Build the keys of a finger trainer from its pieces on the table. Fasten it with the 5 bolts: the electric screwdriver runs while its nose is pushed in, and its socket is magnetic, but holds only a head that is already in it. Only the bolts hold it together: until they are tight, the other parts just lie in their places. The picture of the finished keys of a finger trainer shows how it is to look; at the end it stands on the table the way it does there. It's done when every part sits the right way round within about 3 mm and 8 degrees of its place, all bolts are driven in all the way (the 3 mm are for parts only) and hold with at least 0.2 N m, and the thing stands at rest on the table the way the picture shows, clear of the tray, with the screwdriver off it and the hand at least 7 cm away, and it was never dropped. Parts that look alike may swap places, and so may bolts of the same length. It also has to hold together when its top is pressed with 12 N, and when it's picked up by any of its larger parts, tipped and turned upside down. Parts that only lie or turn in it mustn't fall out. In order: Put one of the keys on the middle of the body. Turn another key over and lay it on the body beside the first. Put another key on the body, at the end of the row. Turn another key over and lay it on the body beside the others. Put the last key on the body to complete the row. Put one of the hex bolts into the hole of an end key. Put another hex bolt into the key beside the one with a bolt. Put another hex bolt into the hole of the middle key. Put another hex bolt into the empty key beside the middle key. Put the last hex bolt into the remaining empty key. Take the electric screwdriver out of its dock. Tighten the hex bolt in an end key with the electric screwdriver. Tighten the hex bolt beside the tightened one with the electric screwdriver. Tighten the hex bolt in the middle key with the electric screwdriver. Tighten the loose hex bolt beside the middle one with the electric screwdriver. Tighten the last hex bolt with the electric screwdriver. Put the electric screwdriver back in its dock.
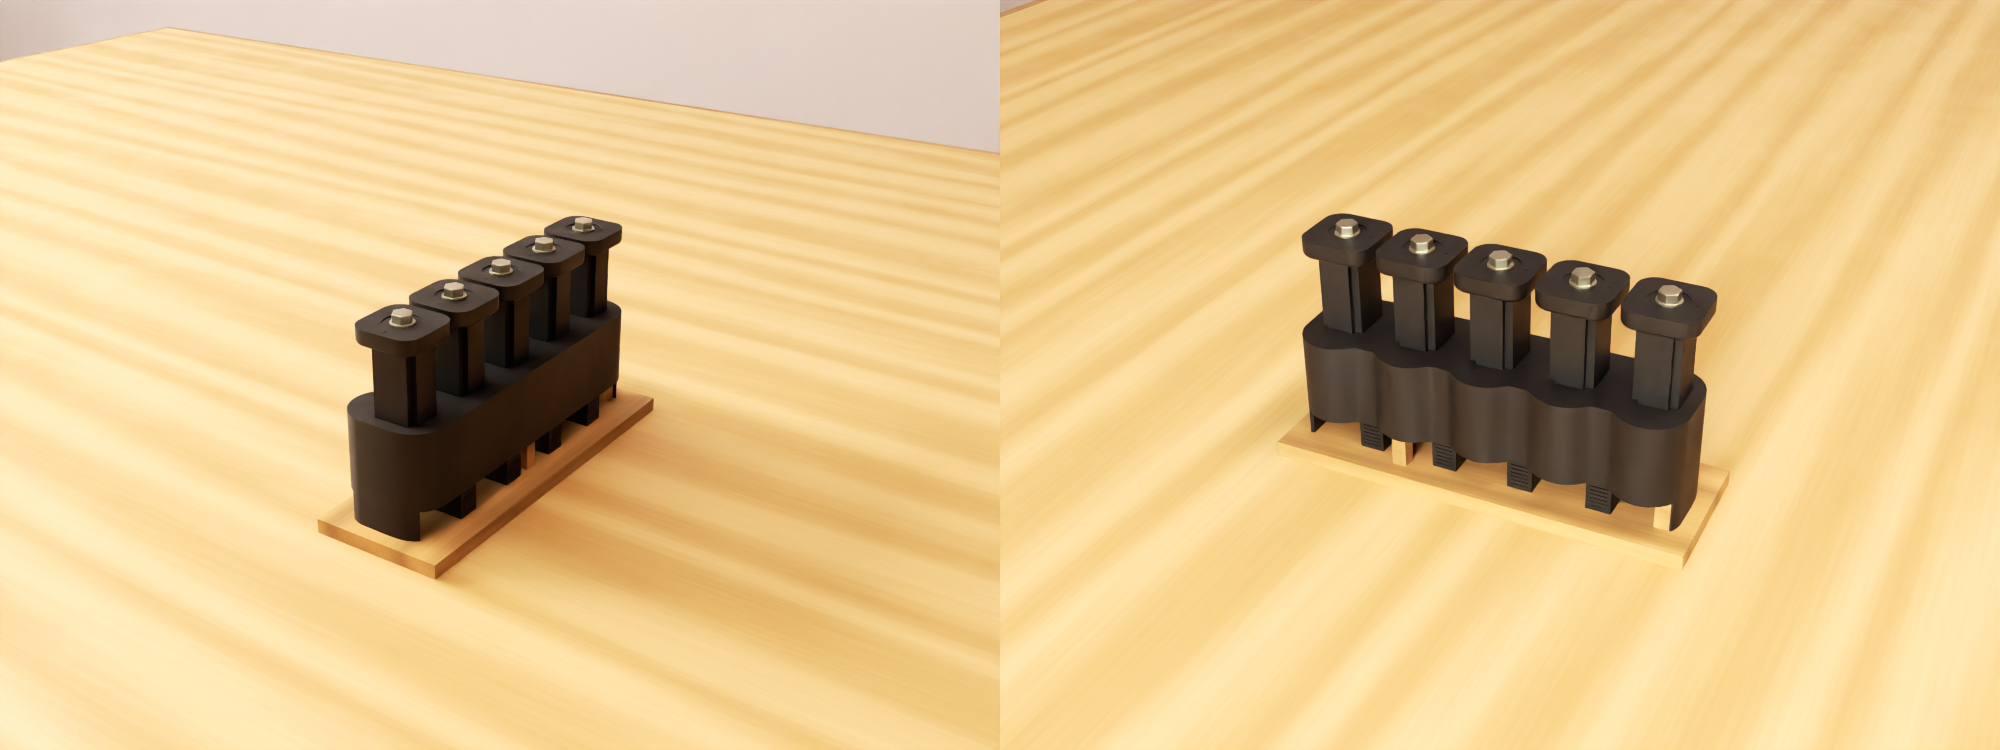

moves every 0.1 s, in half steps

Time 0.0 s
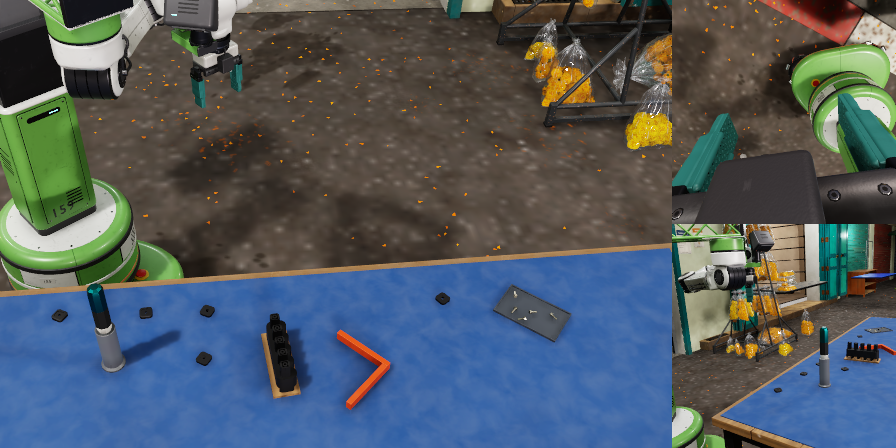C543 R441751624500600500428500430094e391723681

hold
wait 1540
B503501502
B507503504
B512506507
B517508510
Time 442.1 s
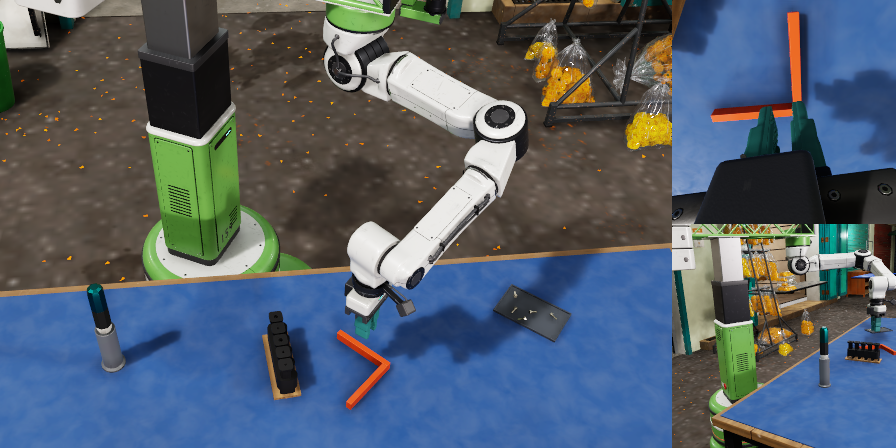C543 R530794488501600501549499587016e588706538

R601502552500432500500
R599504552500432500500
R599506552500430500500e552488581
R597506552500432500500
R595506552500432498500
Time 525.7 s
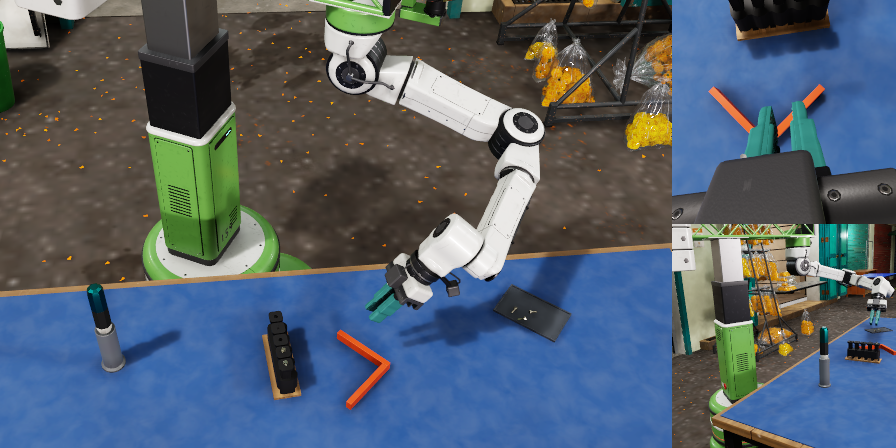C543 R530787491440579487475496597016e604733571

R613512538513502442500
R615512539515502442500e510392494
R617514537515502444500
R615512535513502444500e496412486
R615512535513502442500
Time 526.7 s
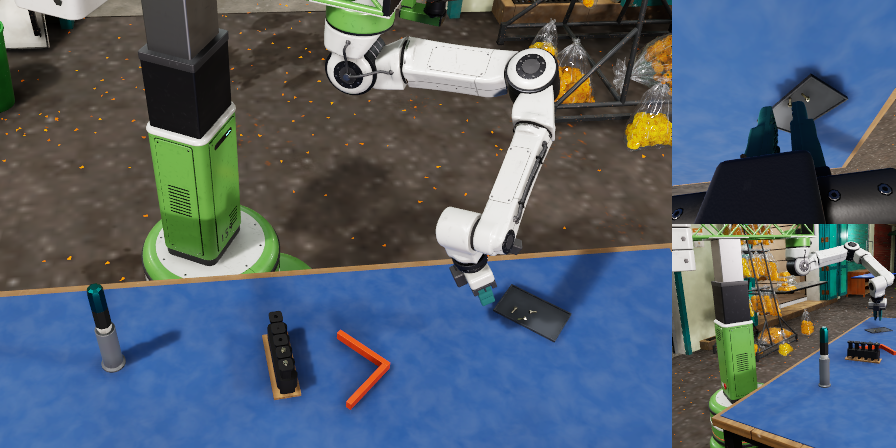C543 R594794512544589512475499597016e603694564

R609518538515502442500e485508464
R609524536513502444500e495542474
R599536534513502448500e504572488
R583544530511502456500e504580490
R563552525509500468500e504584498
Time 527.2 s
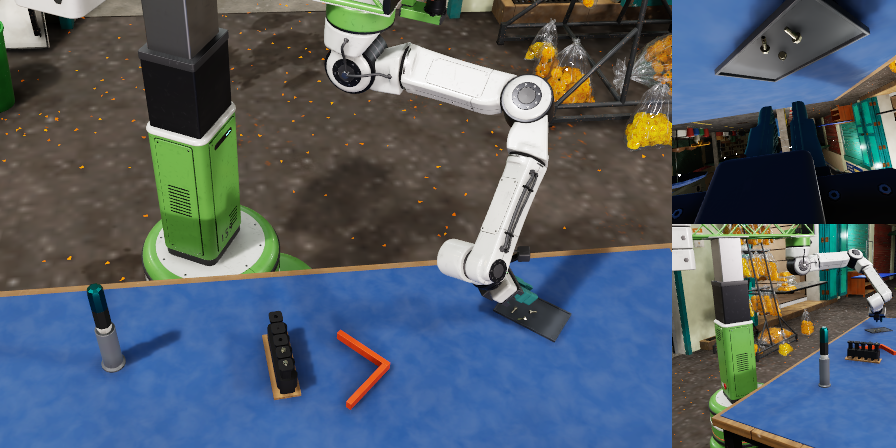C543 R620802521578560519476500597016e602705559

R546554515506500478500
R526554509504500488500
R510536504
R500528504500502498500
R498514502
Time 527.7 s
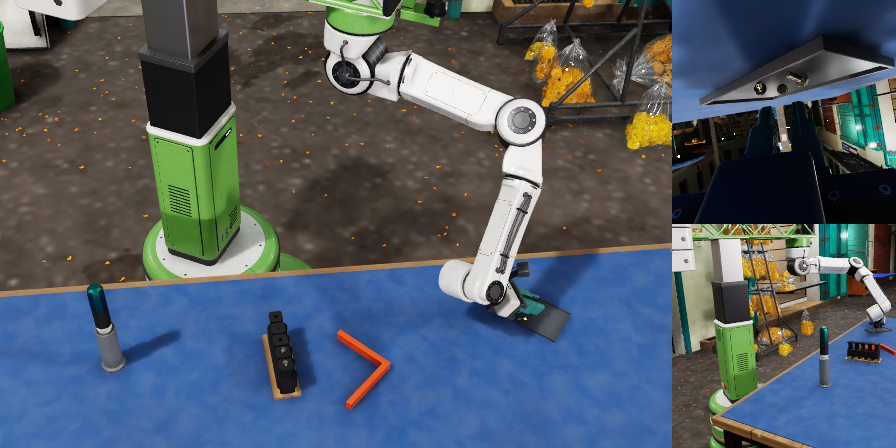C543 R625812523583553520477500597016e602717558

hold
hold
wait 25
R500502500
R498510502500502500500e502514508
R496516504500504500500e504524514
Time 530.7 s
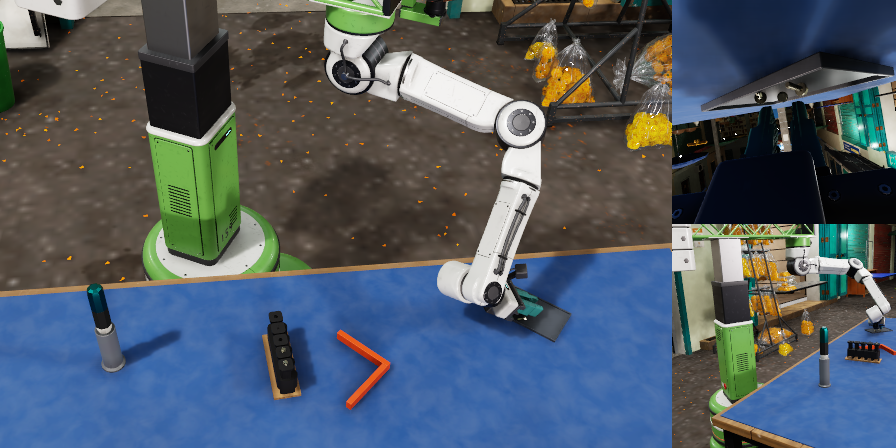C543 R624814523583553519478500597016e602719559

R498514504
R500508502e504518512
R500502500
hold
hold
R500500500500500500484
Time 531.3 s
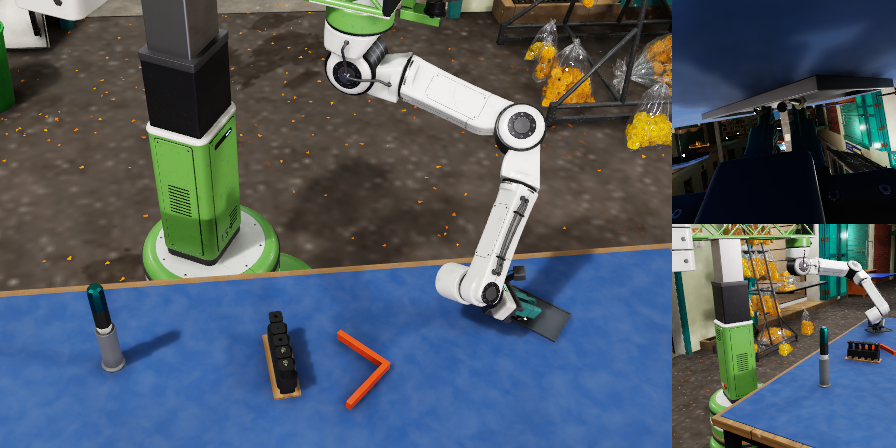C543 R624816523583553518478500598016e602722561

hold
hold
hold
hold
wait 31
R500494500
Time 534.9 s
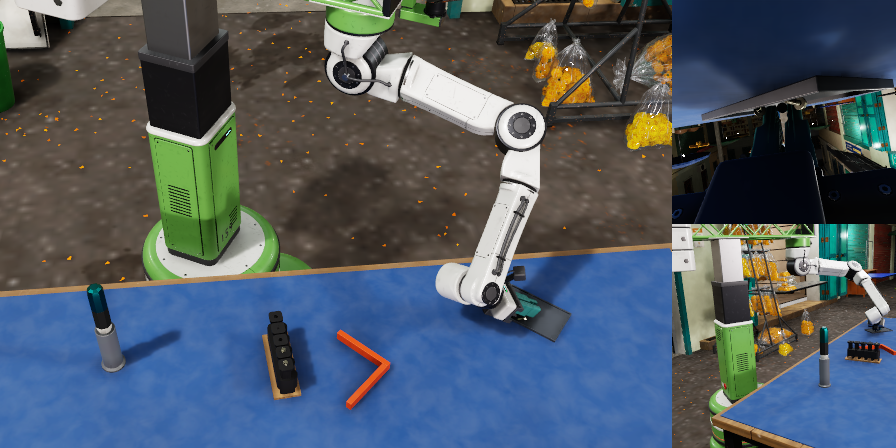C543 R624816523583553518478500598008e602722561

R498476500
R492456498500500502500
R472436493500500506500
R450430487498500512500
R428438480496500520500
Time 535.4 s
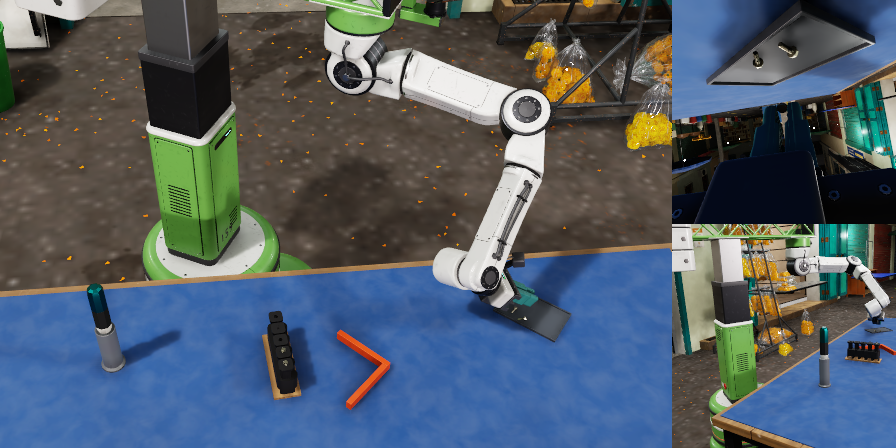C543 R620805522581556518479500598008e604713563

R409452476495498526500
R399464472493498530500e498478494
R395472472493500532500
R393480470493500534500
R391488470493500534500
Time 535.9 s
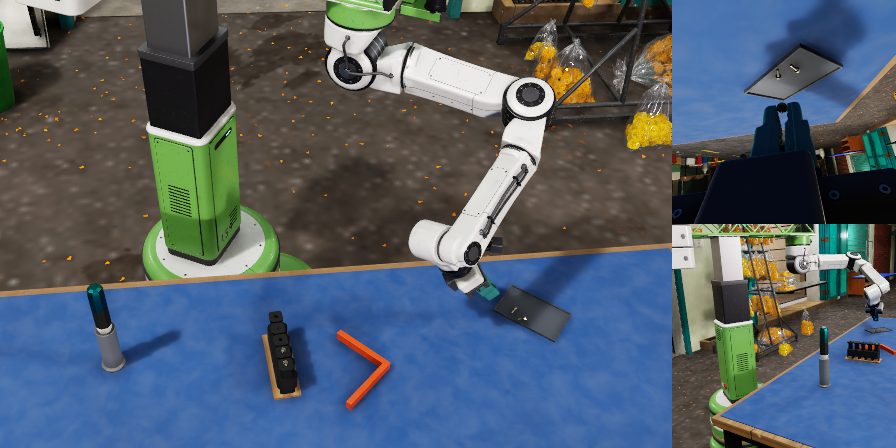C543 R592794515562577514478500598008e604709562

R391488464493500534500e490514480
R391490464493500534500
R397492464493500532500
R399494468493500532500
R397492468493500534500e488528478
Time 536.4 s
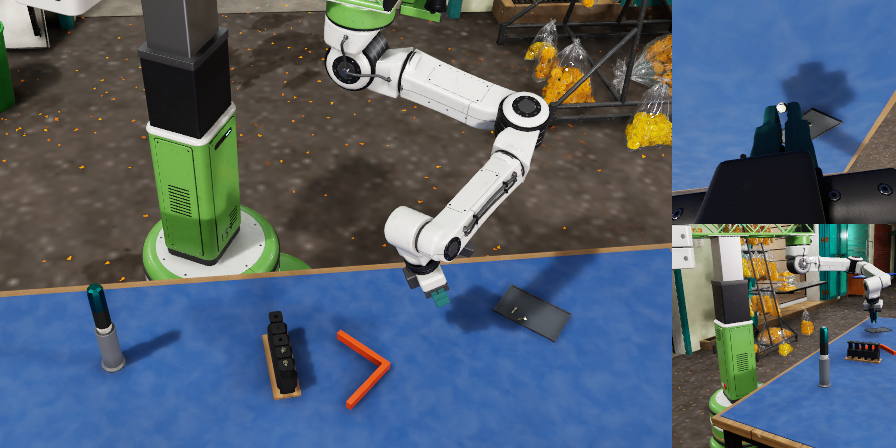C543 R564792506536593508478500598008e601715556

R393492470493500534500
R393492468493498534500
R393492466493498534500
R393496468493500532500e477534474
R393494470491500532500
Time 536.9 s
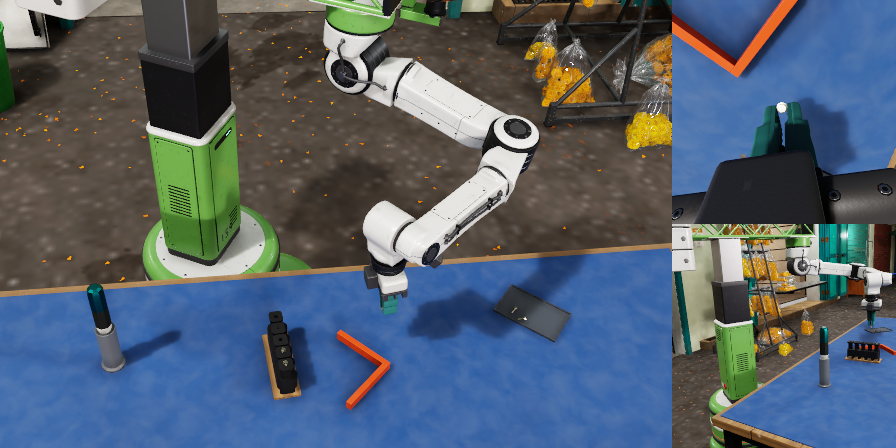C543 R536790498506600502478499598008e595724549

R391492472491500534500
R387494472493500534500
R385496471493500532500e465542471
R389500468493500532500
R395502468493500528500
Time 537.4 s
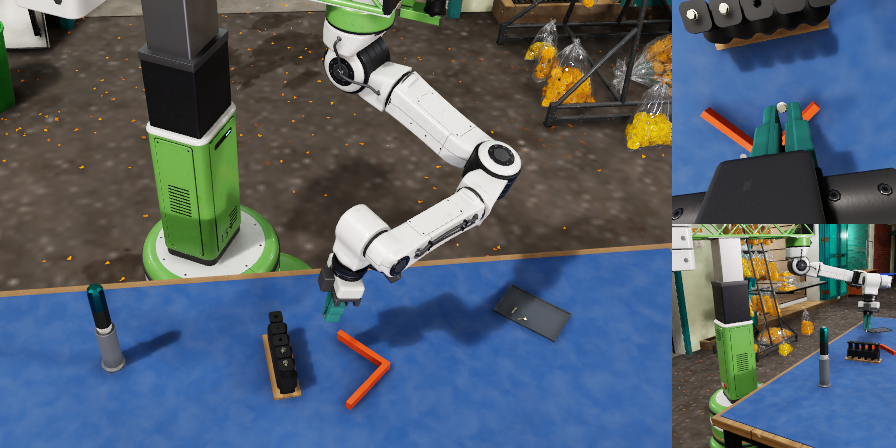C543 R507789490477597496478499598008e586735542

R403506472492500522500
R421508476494500516500e461522473
R442512481
R466516489498500504500
R484518496
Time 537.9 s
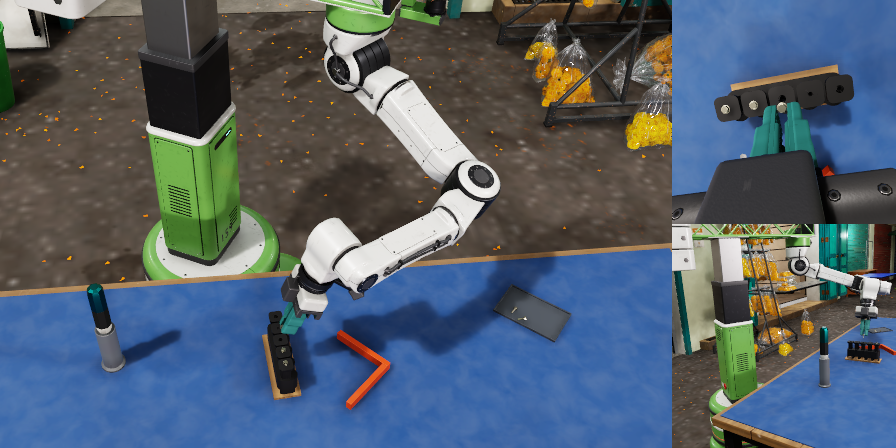C543 R488791484465593492478500598008e577741535

R496516498
R498512498
R500508498
hold
R500502500
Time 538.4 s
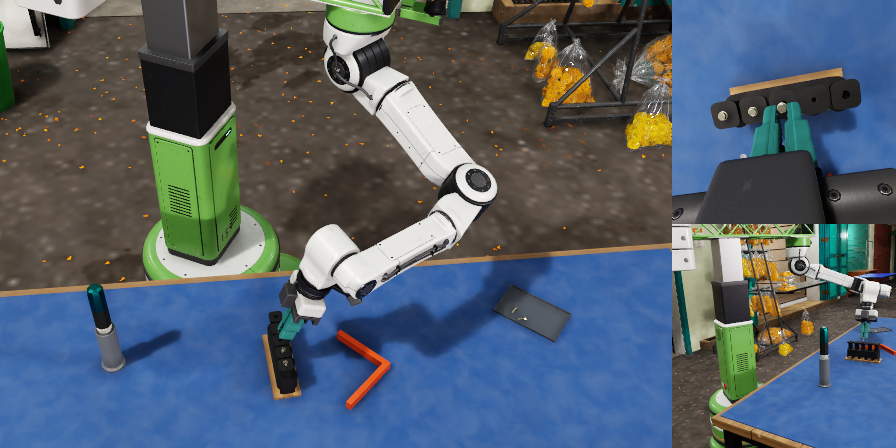C543 R487794484465593492478500598008e576743535

hold
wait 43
R500500500
R500502500
R500504500
R500504502
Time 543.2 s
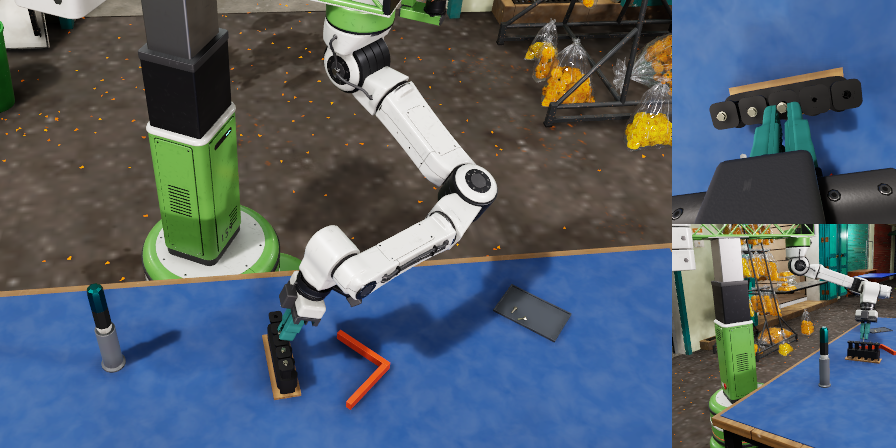C543 R487795484465593492478500598008e576743536

R500504502
R500504502
hold
R500502500
hold
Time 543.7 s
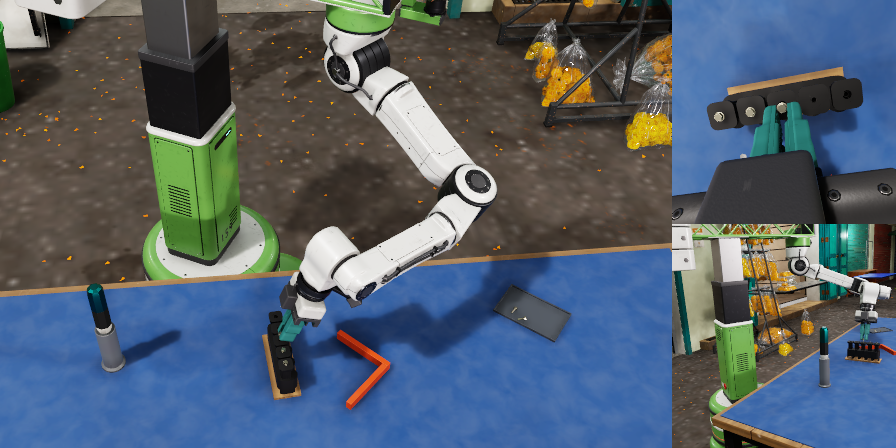C543 R488796484465593492478500598008e576744536

hold
R498500502
R498502500
R498502498
R498502498
R498502500
R500504502
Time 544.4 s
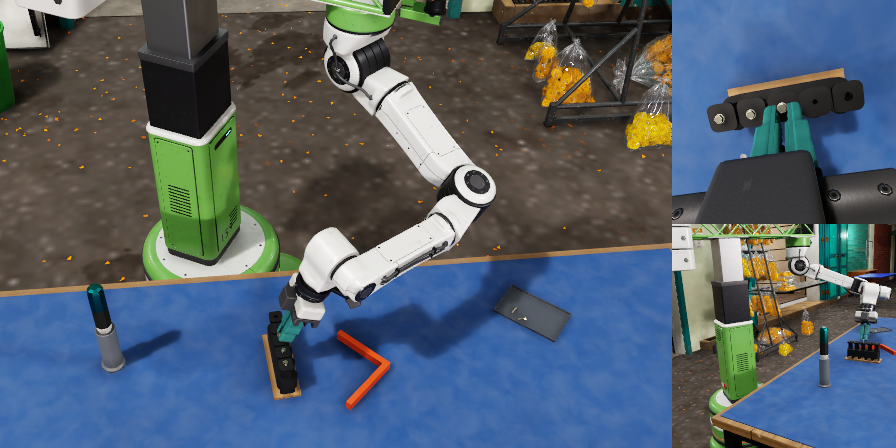C543 R487796484464593492478500598008e576744536

hold
R500506502
R502508500
hold
hold
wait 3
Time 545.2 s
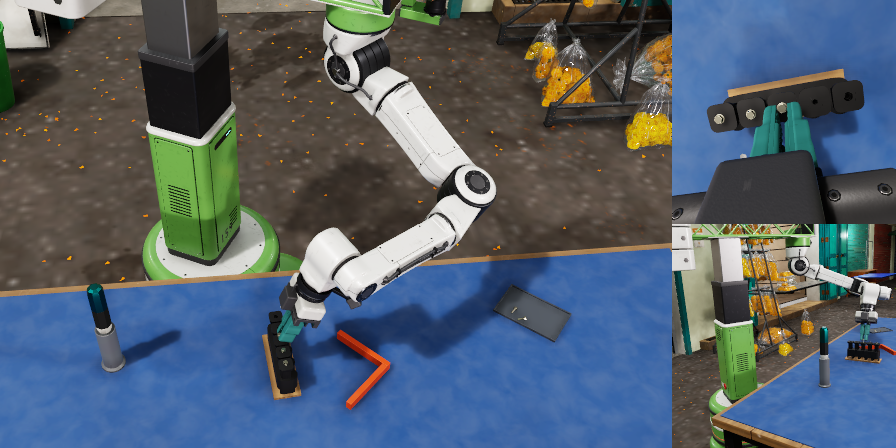C543 R487796484464593492478500598008e576745536

hold
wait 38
R502506502
R502500500
R502496500
hold
